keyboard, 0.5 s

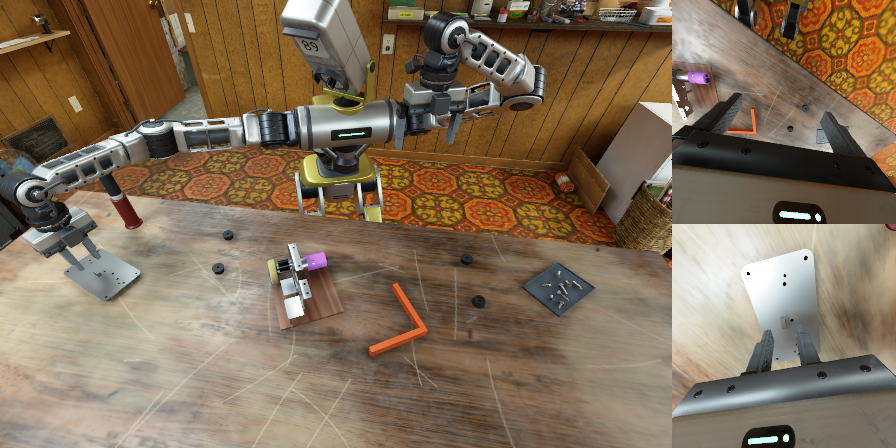R -603 566 488, 0 100 1, 48 -1 88, 30. L 196 338 637, 0 100 0, 98 0 18, 110. Base. Camera 635, 0 68 73, 100 1 0

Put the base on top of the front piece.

R> d2 f36 s3 j1
